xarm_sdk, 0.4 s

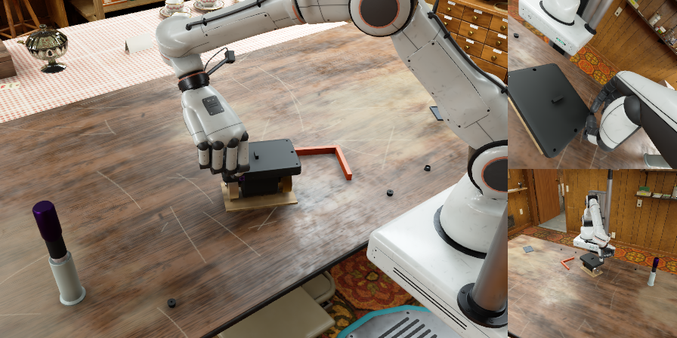R 468 339 116, 1 1 -100, -100 0 -1, 0, tips 24 50 154, 26 80 157, 9 62 100, -14 57 89, -30 57 80. Camera -271 785 766, 66 -46 -60, -58 -82 0
arm.set_servo_cartesian([467.8, 339.0, 115.6, -179.4, 0.7, -89.8])
arm.set_gripper_position(0)
arm.move_thumb(24.4, 50.3, 154.5)
arm.move_index(25.7, 80.4, 156.9)
arm.move_middle(9.1, 62.0, 99.9)
arm.move_ring(-13.6, 57.3, 88.8)
arm.move_little(-30.3, 56.5, 80.2)

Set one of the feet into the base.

arm.set_gripper_position(20)
arm.move_thumb(24.4, 47.4, 154.8)
arm.move_index(25.7, 83.0, 157.0)
arm.move_middle(8.9, 62.0, 100.5)
arm.move_ring(-13.7, 57.7, 89.3)
arm.move_little(-29.7, 56.6, 80.9)
